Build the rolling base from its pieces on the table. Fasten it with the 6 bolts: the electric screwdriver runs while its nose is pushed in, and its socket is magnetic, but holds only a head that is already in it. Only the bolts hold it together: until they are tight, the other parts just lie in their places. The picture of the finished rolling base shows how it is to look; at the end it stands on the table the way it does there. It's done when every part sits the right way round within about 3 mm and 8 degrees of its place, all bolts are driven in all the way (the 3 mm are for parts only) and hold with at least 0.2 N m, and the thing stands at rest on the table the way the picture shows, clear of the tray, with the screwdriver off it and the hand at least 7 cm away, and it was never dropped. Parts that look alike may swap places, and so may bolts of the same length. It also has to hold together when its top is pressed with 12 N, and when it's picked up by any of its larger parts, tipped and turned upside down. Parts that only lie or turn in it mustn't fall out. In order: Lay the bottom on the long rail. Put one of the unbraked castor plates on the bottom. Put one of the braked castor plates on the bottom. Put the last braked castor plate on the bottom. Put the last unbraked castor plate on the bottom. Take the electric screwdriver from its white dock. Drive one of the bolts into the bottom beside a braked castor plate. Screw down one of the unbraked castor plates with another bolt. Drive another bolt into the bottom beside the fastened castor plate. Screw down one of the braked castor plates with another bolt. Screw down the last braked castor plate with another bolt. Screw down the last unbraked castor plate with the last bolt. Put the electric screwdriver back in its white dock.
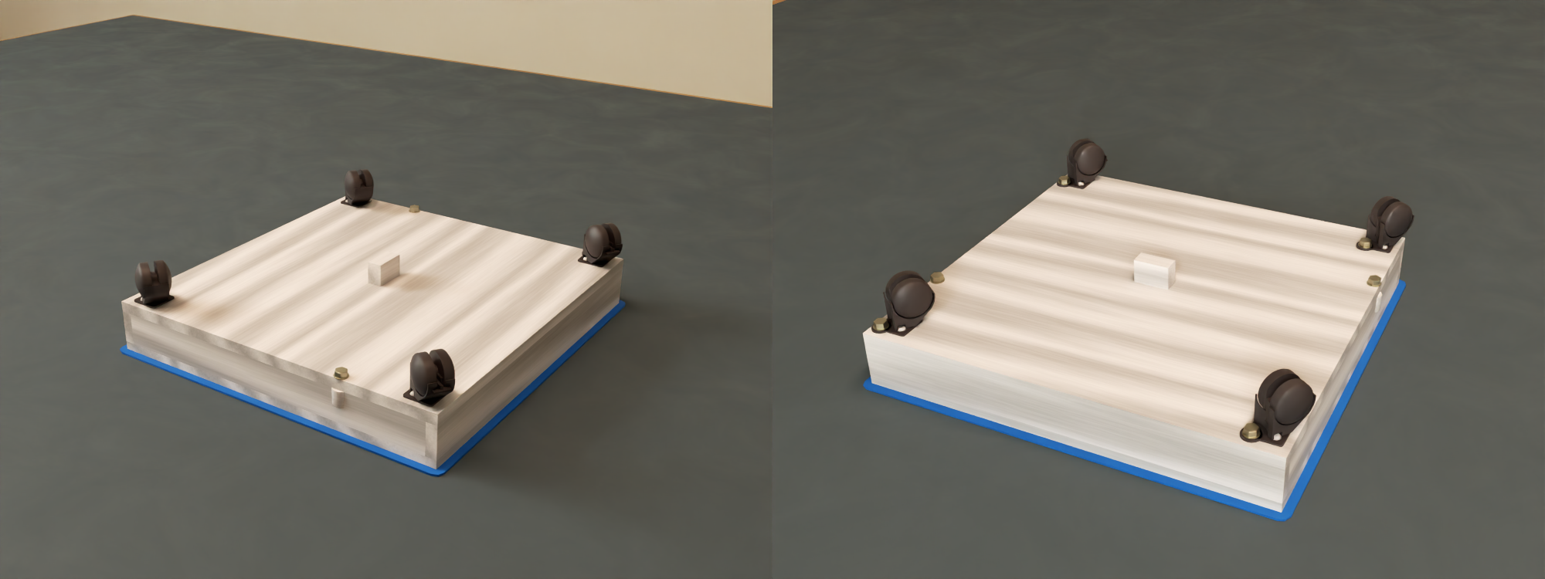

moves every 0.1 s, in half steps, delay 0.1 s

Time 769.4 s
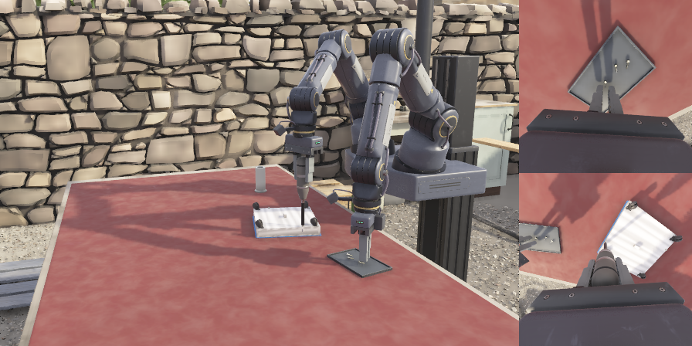C514 R529588596500600499437501578036e559493659 L563627541499600500546500589009e581496566

R502506504
hold
hold
hold
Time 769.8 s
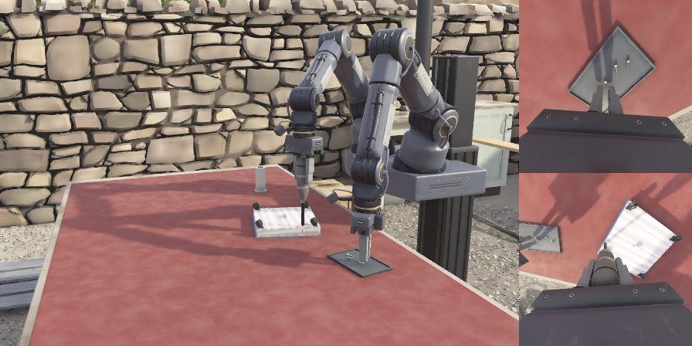C514 R529589596500600499437501578036e560493659 L563627541499600500546500589009e581496566

hold
hold
R501506502
hold
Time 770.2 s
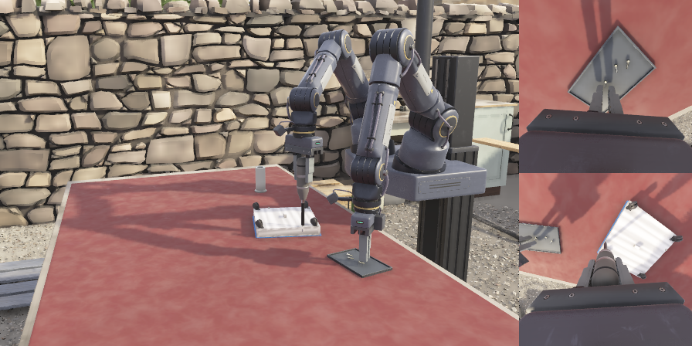C514 R529589596500600499437501578036e559493659 L563627541499600500546500589009e581496566

hold
hold
R502506504
hold
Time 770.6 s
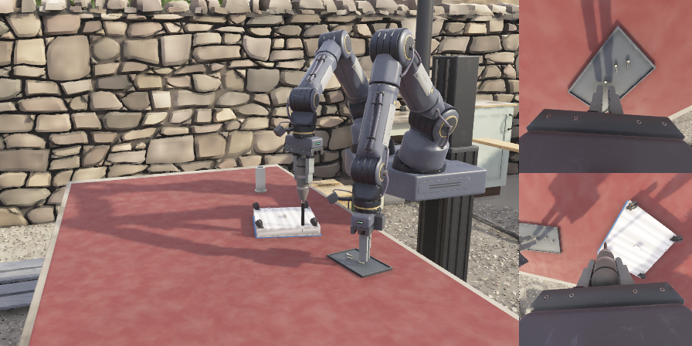C514 R529589596500600499437501578036e559493659 L563627541499600500546500589009e581496566

hold
hold
hold
R501506502
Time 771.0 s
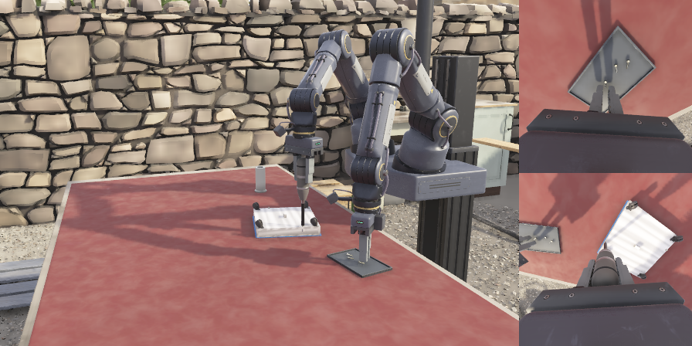C514 R529589596500600499437501578036e559493659 L563627541499600500546500589009e581496566

hold
hold
hold
hold
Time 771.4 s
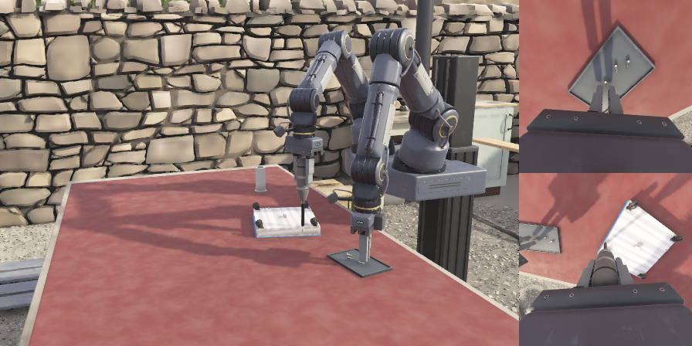C514 R529589596500600499437501578036e559493659 L563627541499600500546500589009e581496566

R502506504
hold
hold
hold
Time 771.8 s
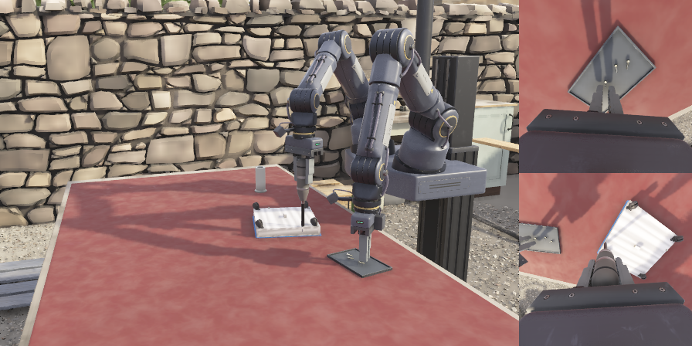C514 R529589596500600499437501578036e559493659 L563627541499600500546500589009e581496566

hold
R501506502
hold
hold
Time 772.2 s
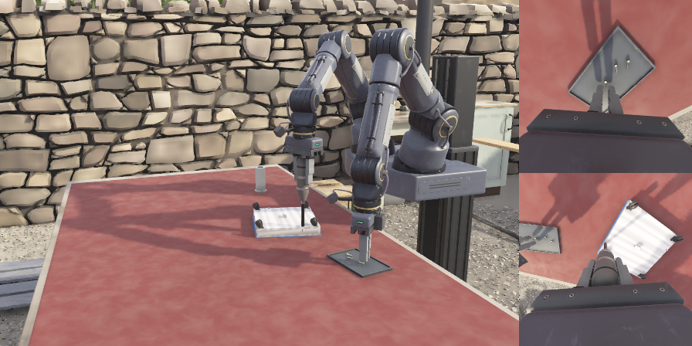C514 R529590596500600499437501578036e559493659 L563627541499600500546500589009e581496566

hold
hold
R502506504
hold
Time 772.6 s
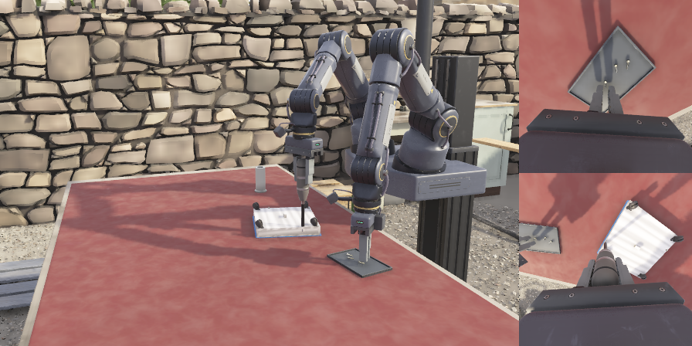C514 R529590596500600499437501578036e559493659 L563627541499600500546500589009e581496566

hold
hold
hold
R501506502
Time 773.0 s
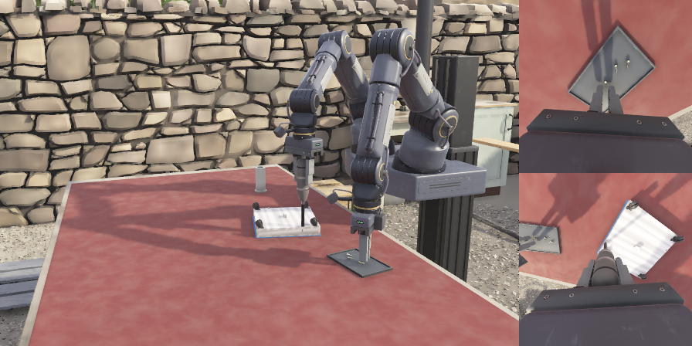C514 R529590596500600499437501578036e559493659 L563627541499600500546500589009e581496566

hold
hold
hold
R500506504
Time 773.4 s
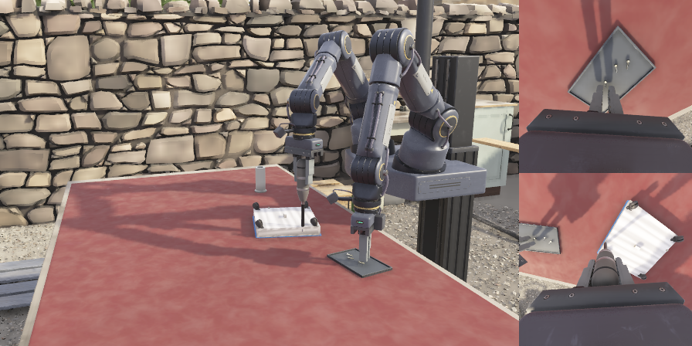C514 R529590596500600499437501578036e559494659 L563627541499600500546500589009e581496566

hold
hold
hold
R501506502
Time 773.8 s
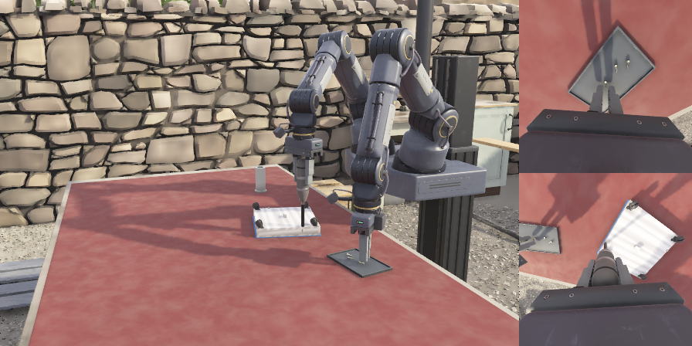C514 R529590596500600498437501578036e559494659 L563627541499600500546500589009e581496566

hold
hold
hold
hold
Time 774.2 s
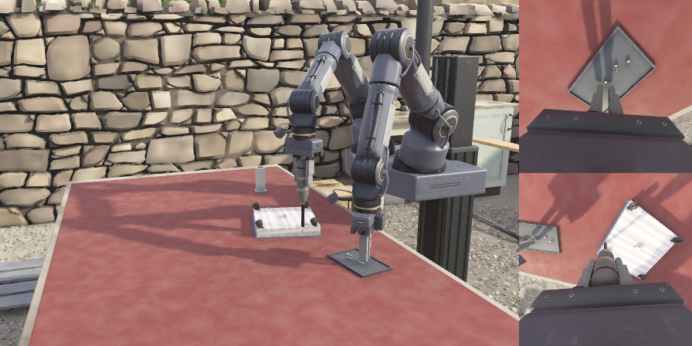C514 R529590596500600499437501577036e559494659 L563627541499600500546500589009e581496566

hold
hold
hold
hold
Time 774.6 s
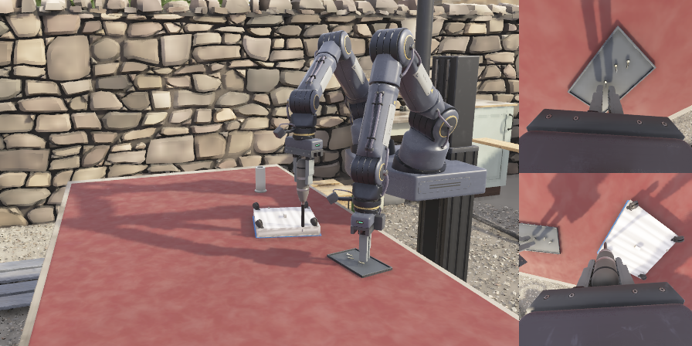C514 R529590596500600499437501578036e559494659 L563627541499600500546500589009e581496566

hold
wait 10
L501500502500498500503
L501506502500494500503
L501512502500490500503
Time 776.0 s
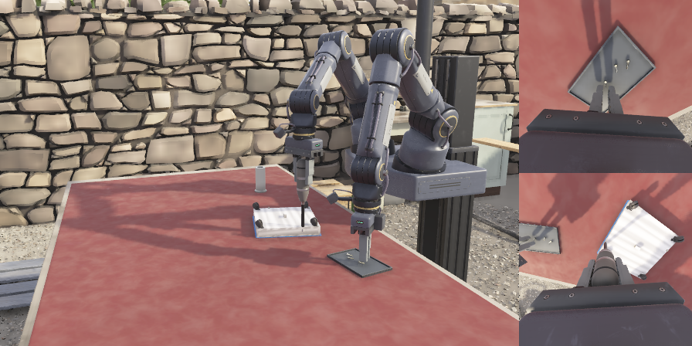C514 R529590596500600499437501578036e559494659 L563627541499600500545500589009e581496566

L501514502500494500496
L501510502
hold
L499500503498500501505
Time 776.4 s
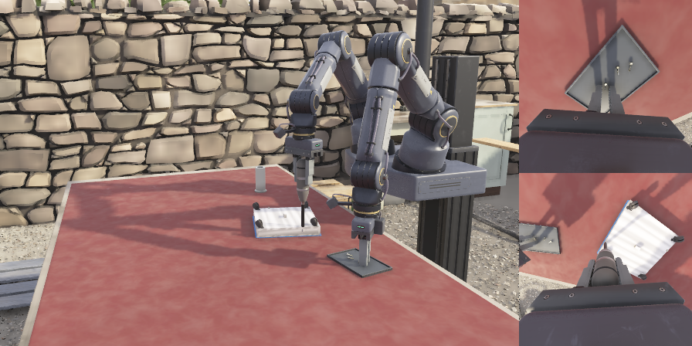C514 R529590596500600499437501578036e559494659 L563630541500600501541500591012e580498565

L499498503498500501490
L501498502500500500493
hold
hold
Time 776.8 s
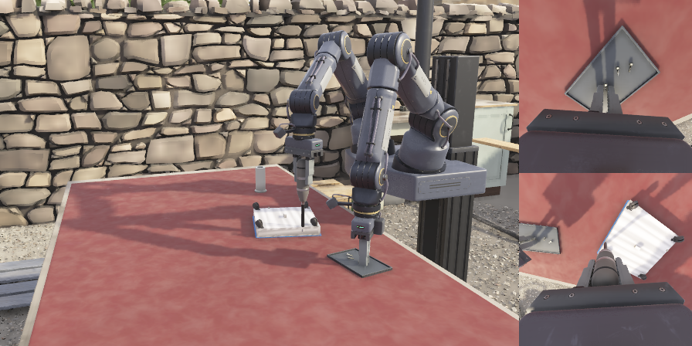C514 R529590596500600499437501578036e559494659 L563630542499600500541500591007e580498565

hold
hold
hold
hold
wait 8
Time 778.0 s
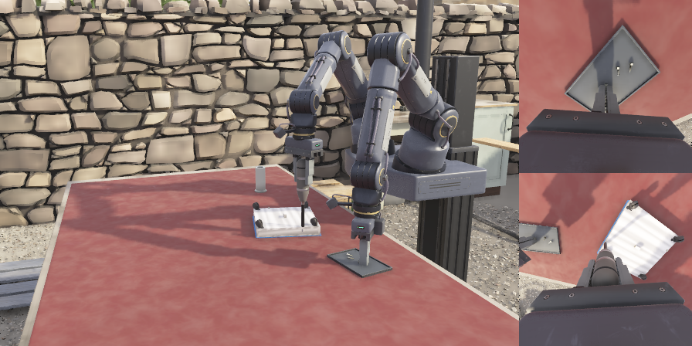C514 R529590596500600499437501578036e559494659 L563630541499600500541500591002e580498565

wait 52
L499482503
L493464503501502502500
L467458511507510501500
L435466517516518501500
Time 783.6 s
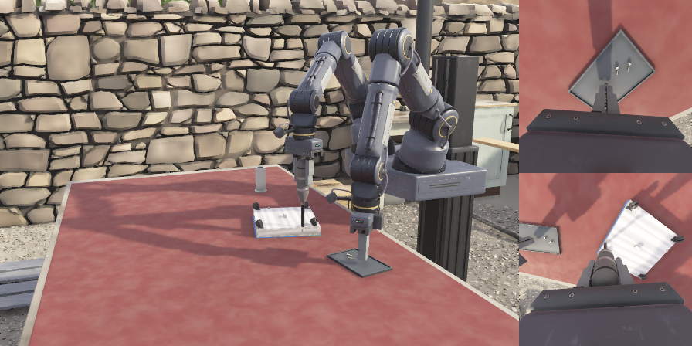C514 R529590596500600499437501578036e559494659 L562626542499600501543500590002e581496566

L411470522521526503500
L401472524522528505500
R502506504 L399472525523528507500
L400474527523530507500
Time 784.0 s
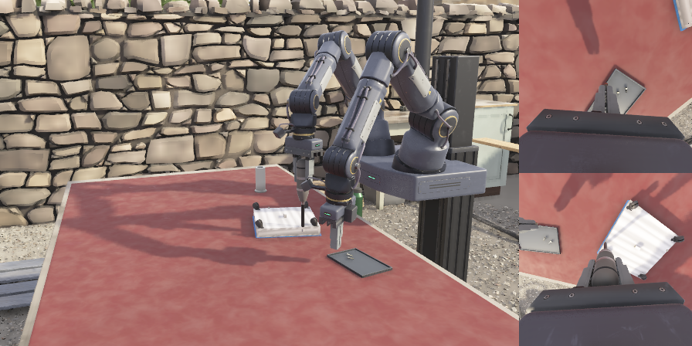C514 R529590596500600499437501578036e559494659 L542620546498599517559488580002e579497567

L406476531524530509500
L415478535523528511500
L420478546524528513500
L429480555524528513500e482544489
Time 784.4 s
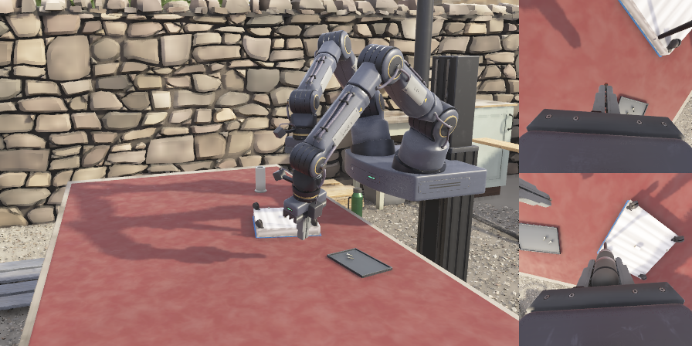C514 R529590596500600499437501578036e559494659 L522615552497594534576480562002e574506564

L438484566522528514500
L448488573522526514500
L457490584523524516500
L465492591524524518500
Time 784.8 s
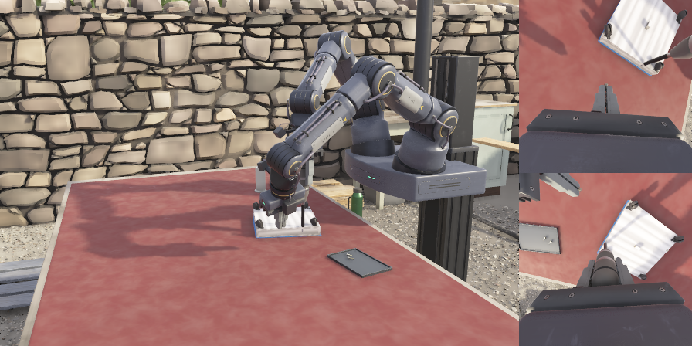C514 R529590596500600499437501578036e559494659 L509612567497586550589479541002e570514563

L475494598522524519500
L482496603523524520500
L487498610523524520500
L487498610524522522500
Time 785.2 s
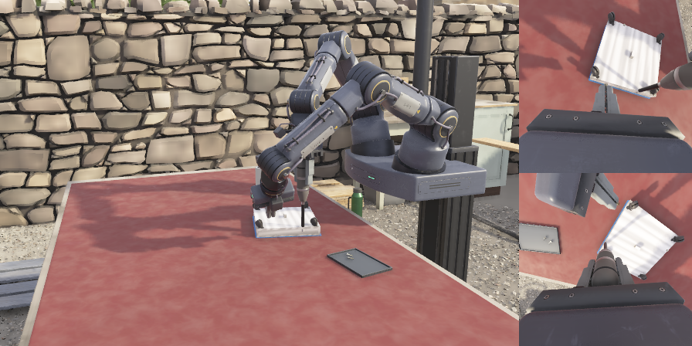C514 R529590596500600499437501578036e559494659 L504611588496576565597487521002e567517564

L488504603523520520500
L490512593520516519500
L494530562513510514500
L496546529505504506500
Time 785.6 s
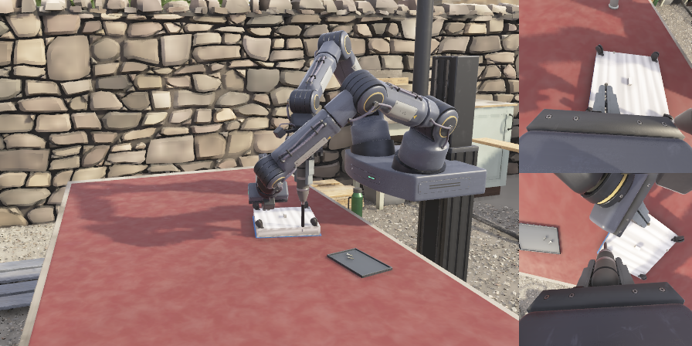C514 R529590596500600499437501578036e559494659 L501613608495565576600500507002e564523565

L499544507
L501528502
L500516500
L500514500
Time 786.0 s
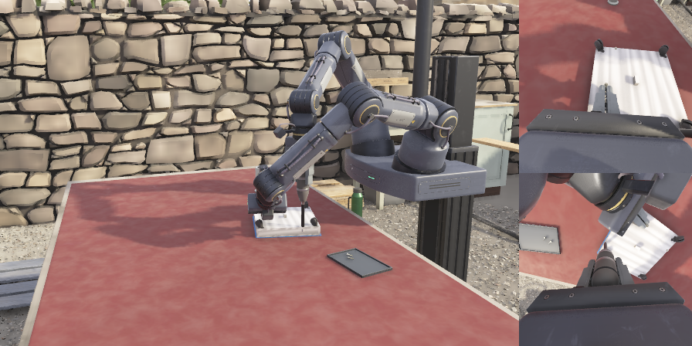C514 R529590596500600499437501578036e559494659 L501621610495564577600501506002e562530565

hold
hold
hold
hold
hold
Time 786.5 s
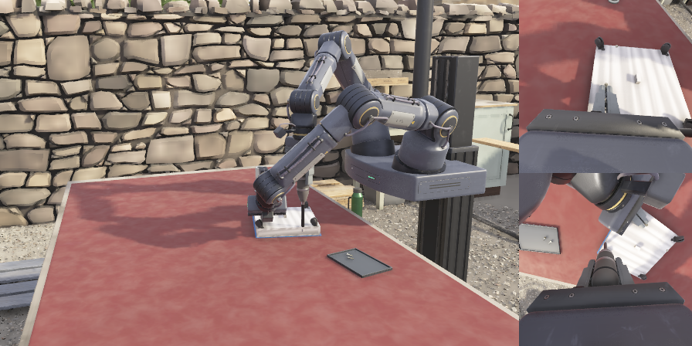C514 R529590596500600499437501578036e559494659 L500622610495563577600501506002e561532565

hold
hold
hold
hold
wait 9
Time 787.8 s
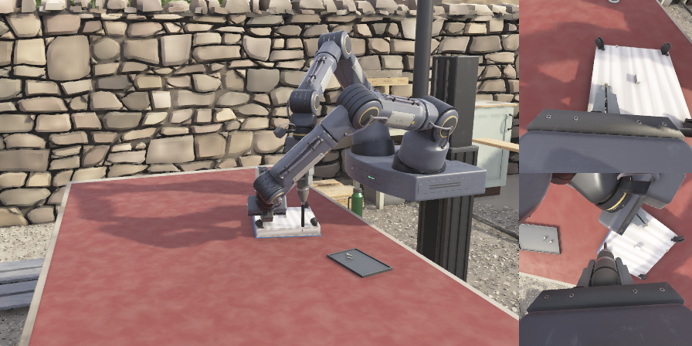C514 R529590596500600499437501578036e559494659 L500622610495563577600501506002e561532565

hold
hold
hold
hold
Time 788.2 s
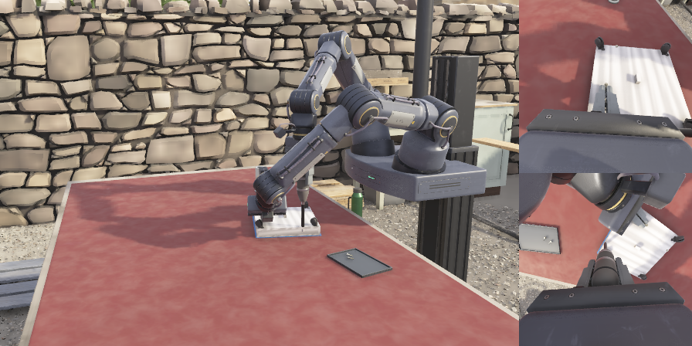C514 R529590596500600499437501578036e559494659 L500622610495563577600501506002e561532565

hold
hold
R501502502
R501492502
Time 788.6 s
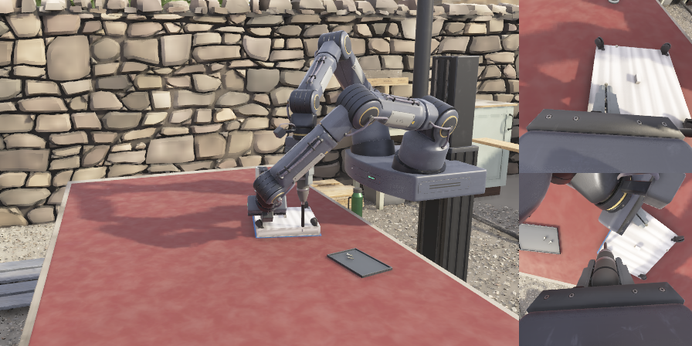C514 R529590596500600499437501578036e559494659 L500622610495563577600501506002e561532565

R501478502
R502466504
R502456504 L503504501498500501500
R501456502
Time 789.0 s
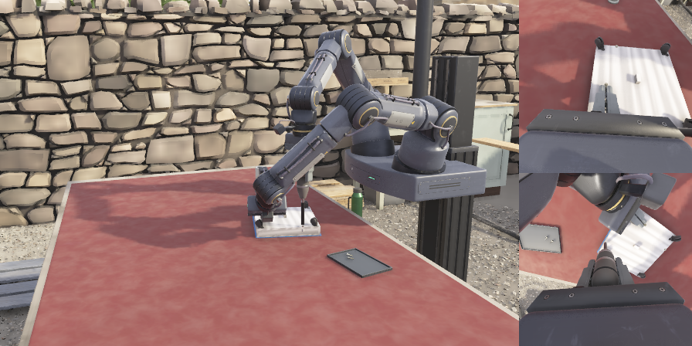C514 R529587596499600499437501578036e560492660 L500622610495563577600501506002e561532565

R501466502
hold
hold
hold
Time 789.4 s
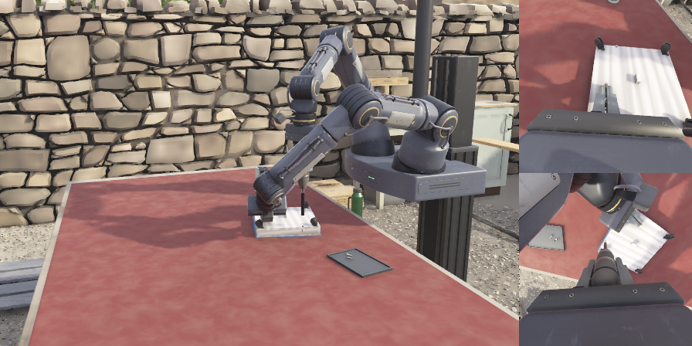C514 R529580596499600499437501578036e561490662 L500622610495563577600501506002e562532565

hold
hold
hold
hold
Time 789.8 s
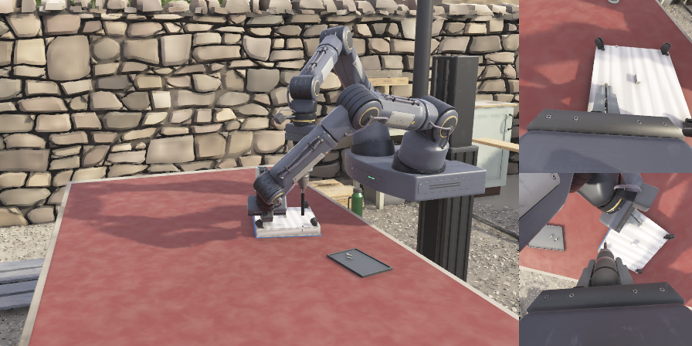C514 R529581596499600499437501578036e561490661 L500622610495563577600501506002e562532565

hold
hold
hold
hold
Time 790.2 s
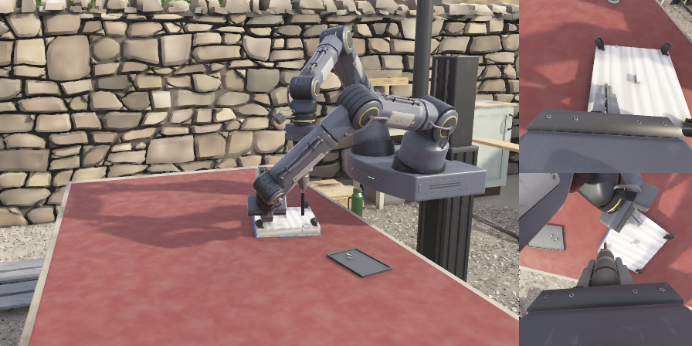C514 R529581596499600499437501578036e561490661 L500622610495563577600501506002e562532565

hold
hold
hold
hold
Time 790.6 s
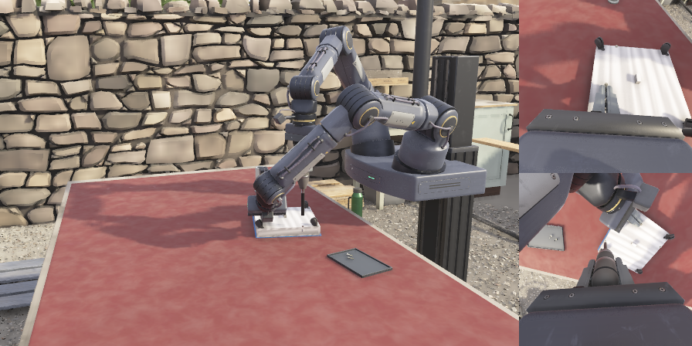C514 R529581596499600499437501578036e561490661 L500622610495563577600501506002e562532565

hold
hold
hold
hold
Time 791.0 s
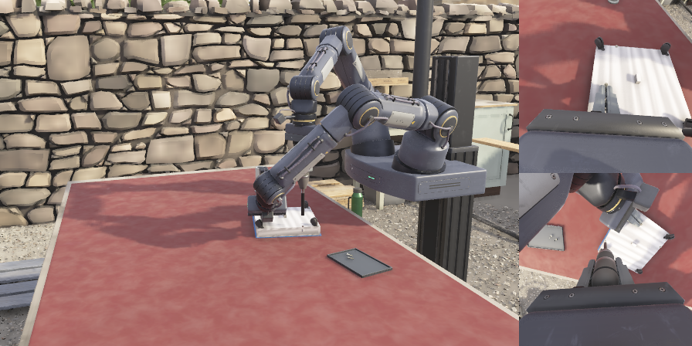C514 R529581596499600499437501578036e561490661 L500622610495563577600501506002e562532565

hold
hold
hold
hold
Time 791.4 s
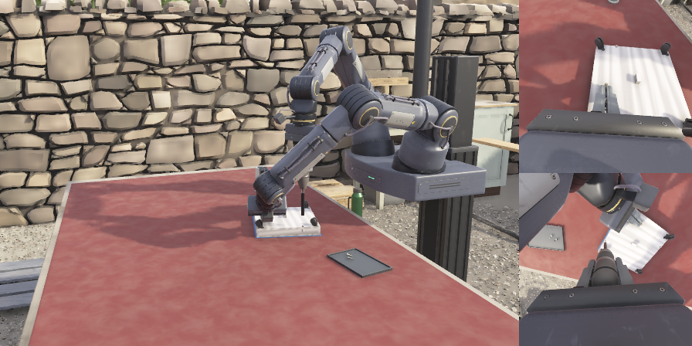C514 R529581596499600499437501578036e561490661 L500622610495563577600501506002e562532565

hold
hold
hold
hold
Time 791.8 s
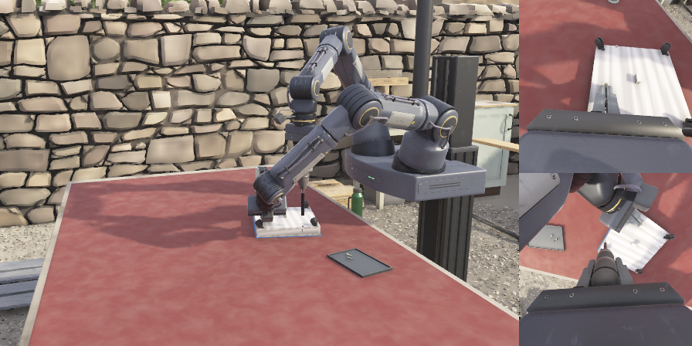C514 R529581596499600499437501578036e561490661 L500622610495563577600501506002e562532565

hold
hold
hold
hold
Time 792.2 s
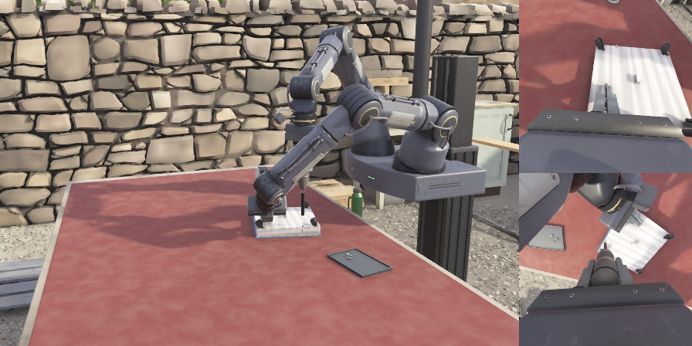C514 R529581596499600499437501578036e561490661 L500622610495563577600501506002e562532565

hold
hold
hold
hold
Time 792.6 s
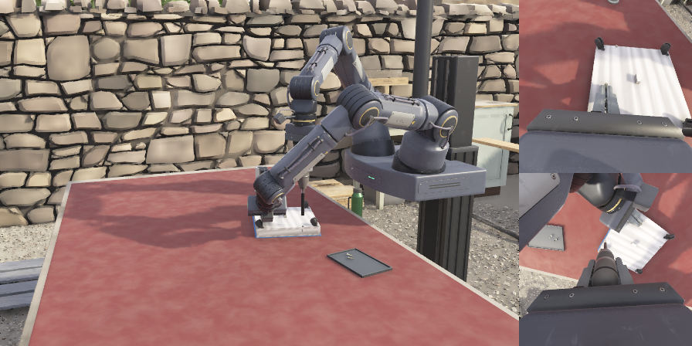C514 R529581596499600499437501578036e561490661 L500622610495563577600501506002e562532565

hold
hold
hold
hold
